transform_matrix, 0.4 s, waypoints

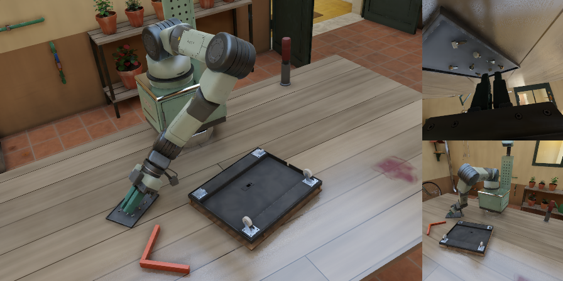R 285 -335 31, 9 -74 -66, 99 12 0, 10. Camera 1191 -469 869, -73 35 -58, 48 87 -9
matrix: -0.076 0.993 0.088 0.285 0.657 0.117 -0.745 -0.335 -0.750 0.002 -0.662 0.031; gripper: 0.010

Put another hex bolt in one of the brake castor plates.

matrix: -0.072 0.993 0.092 0.285 0.646 0.117 -0.754 -0.336 -0.760 0.005 -0.650 0.023
